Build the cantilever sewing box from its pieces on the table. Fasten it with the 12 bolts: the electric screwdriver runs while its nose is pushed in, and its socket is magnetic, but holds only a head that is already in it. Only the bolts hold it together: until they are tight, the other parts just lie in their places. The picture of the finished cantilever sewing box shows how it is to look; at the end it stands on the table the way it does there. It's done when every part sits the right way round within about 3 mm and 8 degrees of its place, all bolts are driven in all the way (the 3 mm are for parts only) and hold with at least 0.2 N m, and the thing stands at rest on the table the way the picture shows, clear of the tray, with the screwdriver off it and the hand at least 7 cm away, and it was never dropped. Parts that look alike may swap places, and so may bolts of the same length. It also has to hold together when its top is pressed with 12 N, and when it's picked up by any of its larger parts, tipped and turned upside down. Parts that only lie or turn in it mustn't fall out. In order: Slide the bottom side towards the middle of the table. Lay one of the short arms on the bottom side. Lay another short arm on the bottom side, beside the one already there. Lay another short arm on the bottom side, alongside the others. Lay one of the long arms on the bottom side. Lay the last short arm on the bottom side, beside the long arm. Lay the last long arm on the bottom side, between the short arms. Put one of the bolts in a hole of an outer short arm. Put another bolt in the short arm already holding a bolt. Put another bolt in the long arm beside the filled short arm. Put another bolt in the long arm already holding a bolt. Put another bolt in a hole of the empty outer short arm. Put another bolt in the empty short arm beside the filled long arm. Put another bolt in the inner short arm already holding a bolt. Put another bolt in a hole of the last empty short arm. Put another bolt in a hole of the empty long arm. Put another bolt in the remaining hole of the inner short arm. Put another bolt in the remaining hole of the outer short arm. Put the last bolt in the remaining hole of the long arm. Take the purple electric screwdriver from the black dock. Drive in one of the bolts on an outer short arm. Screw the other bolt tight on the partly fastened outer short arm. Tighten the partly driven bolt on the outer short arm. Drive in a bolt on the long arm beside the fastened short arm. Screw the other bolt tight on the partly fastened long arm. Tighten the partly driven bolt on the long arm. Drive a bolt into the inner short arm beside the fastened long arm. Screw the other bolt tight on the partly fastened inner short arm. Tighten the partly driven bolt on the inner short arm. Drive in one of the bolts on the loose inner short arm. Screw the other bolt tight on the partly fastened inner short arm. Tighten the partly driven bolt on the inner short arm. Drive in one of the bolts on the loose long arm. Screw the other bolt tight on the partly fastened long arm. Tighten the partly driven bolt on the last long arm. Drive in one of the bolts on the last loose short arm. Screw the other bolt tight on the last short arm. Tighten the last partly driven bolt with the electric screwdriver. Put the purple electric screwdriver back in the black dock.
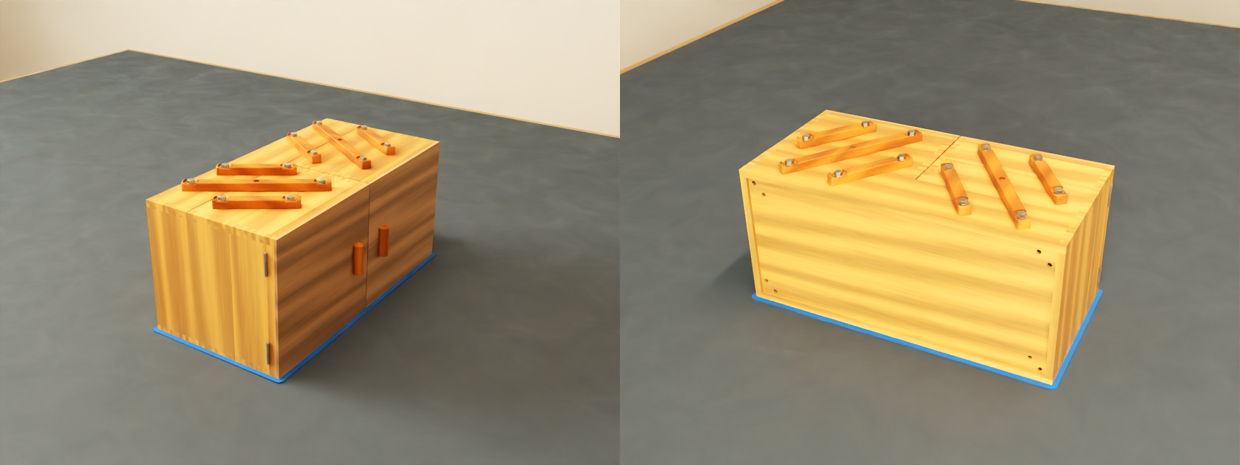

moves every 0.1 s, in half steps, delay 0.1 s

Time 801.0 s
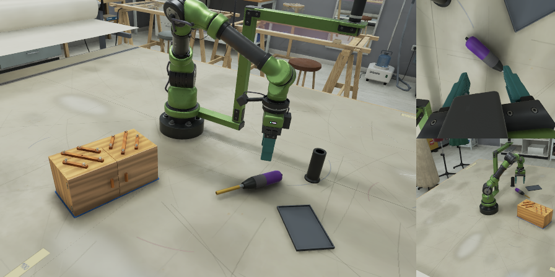C531 R551619440500600500488500401066e488532472

R490516491500438500500
R490526493500442500500e485520477
R492546494500450500500
R494558494500464500497
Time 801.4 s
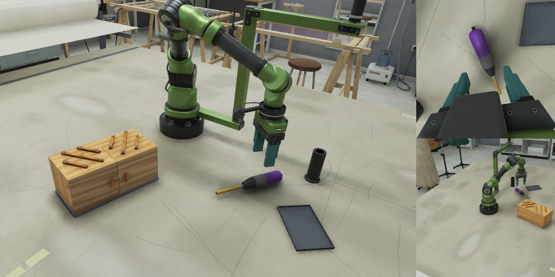C531 R549623438500600500532500405066e485535469

R498554496500480500496
R498538496500492500509
R500520498
R500506500
